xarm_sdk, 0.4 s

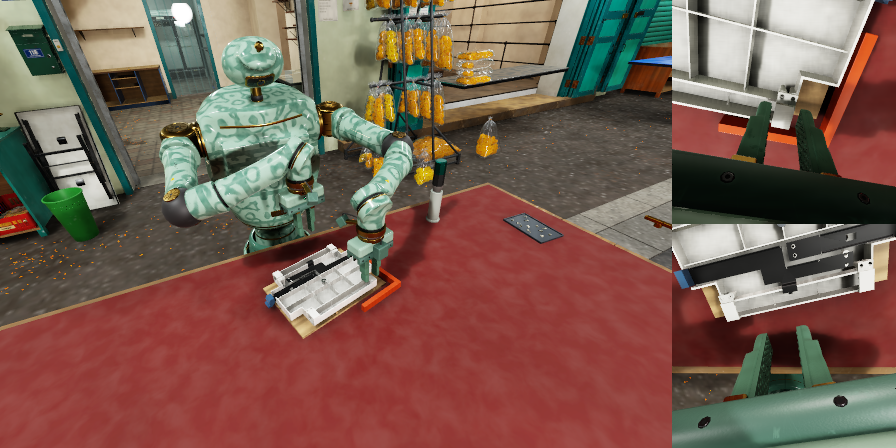R 459 12 132, 0 0 -100, 25 -97 0, 25. L 621 124 54, 0 0 -100, -24 97 0, 25. Base. Camera 1128 -167 598, -77 31 -55, 40 91 -5
right.set_servo_cartesian([459.1, 12.1, 132.2, 179.7, -0.1, 14.3])
right.set_gripper_position(195)
left.set_servo_cartesian([621.0, 124.5, 53.8, 179.9, 0.3, -165.8])
left.set_gripper_position(195)
base.move(0.0, 0.0, 0.0)

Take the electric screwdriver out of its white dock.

right.set_servo_cartesian([458.9, 12.4, 132.2, 179.7, 0.0, 14.3])
left.set_servo_cartesian([622.8, 124.8, 91.3, 180.0, 0.3, -165.8])
base.move(-0.1, 0.2, 0.0)
